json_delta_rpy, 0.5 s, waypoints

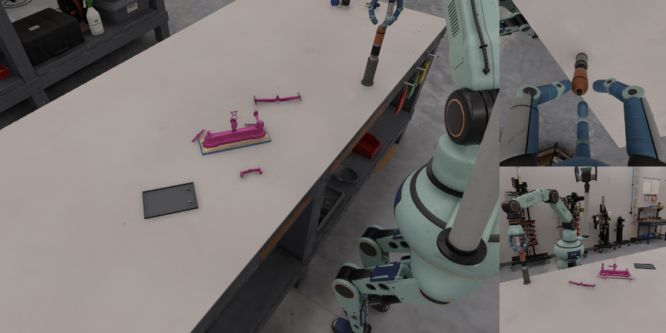R 372 -480 237, 0 3 -100, 50 -87 -2, 37, tips 0 -27 145, 23 13 144, -22 13 144. Base. Camera -13 787 836, 42 -55 -73, -80 -60 -1

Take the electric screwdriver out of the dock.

{"arm": {"position": {"x": 0.3, "y": 3.1, "z": -81.8}, "rotation": {"roll": 0.2, "pitch": -0.2, "yaw": 0.0}, "grip": 0.37, "thumb": {"thumb_x": 0.0, "thumb_y": -6.0, "thumb_z": 1.8}, "index": {"index_x": 6.9, "index_y": 4.3, "index_z": 2.1}, "middle": {"middle_x": -6.7, "middle_y": 3.6, "middle_z": 1.8}}}
